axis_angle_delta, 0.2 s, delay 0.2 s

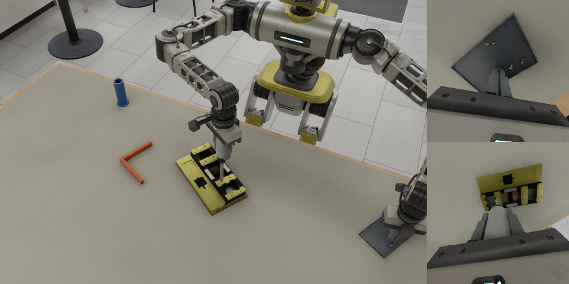R 483 -60 953, 0 0 -100, -50 -87 0, 38. L 422 474 775, 0 0 -100, -20 98 0, 2. Base. Camera 1163 249 1799, -61 -30 -74, -45 89 0

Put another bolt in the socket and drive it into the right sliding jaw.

right position: 0.0 0.0 -1.0; gripper: 2.8
left position: -0.1 0.1 -0.2; rotation: 0.65 0.74 0.18 0.1; gripper: 0.0
base: 0.0 0.0 0.0
